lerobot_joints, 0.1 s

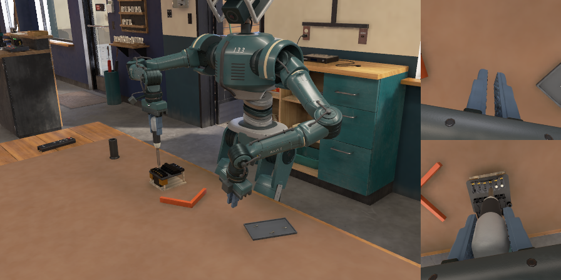R joints 79 33 -84 109 81 -93 73, 415 -98 232, 0 0 -100, 2 -100 0, 35. L joints 29 60 -51 95 84 -76 22, 376 298 63, -15 -33 -93, -1 94 -34, 11. Torso joints 461. Base. Camera 1211 1233 722, -59 -74 -33, -77 63 -3
{"right_j1.pos": 79.0, "right_j2.pos": 33.3, "right_j3.pos": -83.7, "right_j4.pos": 108.5, "right_j5.pos": 81.3, "right_j6.pos": -93.0, "right_j7.pos": 73.2, "right_grip.pos": 31, "left_j1.pos": 29.4, "left_j2.pos": 60.1, "left_j3.pos": -50.8, "left_j4.pos": 95.1, "left_j5.pos": 83.9, "left_j6.pos": -75.7, "left_j7.pos": 22.1, "left_grip.pos": 10, "t1.pos": 461.1, "forward.pos": 0.0, "left.pos": 0.0, "turn_left.pos": 0.0}

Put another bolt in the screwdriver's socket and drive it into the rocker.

{"right_j1.pos": 78.5, "right_j2.pos": 33.3, "right_j3.pos": -83.9, "right_j4.pos": 108.7, "right_j5.pos": 80.7, "right_j6.pos": -92.7, "right_j7.pos": 73.4, "right_grip.pos": 0, "left_j1.pos": 28.9, "left_j2.pos": 62.7, "left_j3.pos": -51.9, "left_j4.pos": 96.9, "left_j5.pos": 78.3, "left_j6.pos": -74.1, "left_j7.pos": 16.5, "left_grip.pos": 10, "t1.pos": 461.2, "forward.pos": 0.1, "left.pos": 0.0, "turn_left.pos": 0.0}
